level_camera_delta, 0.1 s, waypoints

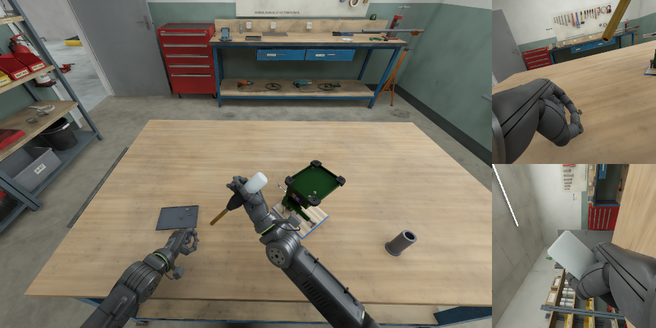R -27 372 322, -74 -65 16, 2 21 98, 0, tips 15 42 98, 17 45 104, 4 37 100, -10 42 103, -24 63 92. L -161 621 281, 50 81 30, 12 28 -95, 0, tips 15 -34 90, 16 -46 91, 6 -38 54, -9 -36 48, -18 -35 43. Base. Camera 670, 0 69 72, 100 0 0

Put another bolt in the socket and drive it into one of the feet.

R499500500500500500500t507525482i499474484m500499499r500498499l499500500 L496490498483509479500t500498499i501504498m500500500r500500500l501501500 B500501500
